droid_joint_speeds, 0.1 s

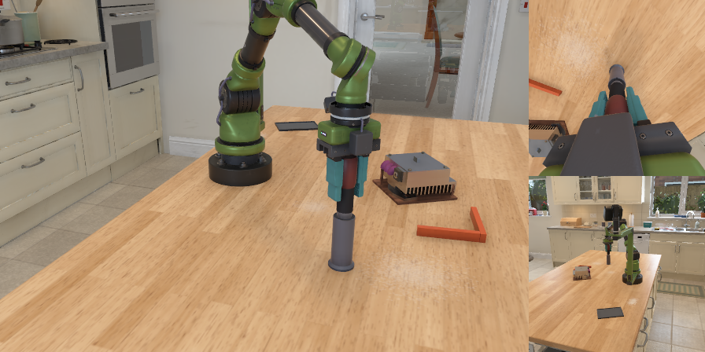R joints 47 35 0 76 -23 81 -23, 341 -367 149, 1 0 -100, -74 -68 0, 35. Camera 464 -1164 485, -30 88 -36, 95 32 0

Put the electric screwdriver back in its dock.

[0.00, 0.00, 0.00, 0.00, 0.00, 0.00, 0.00, 0.47]
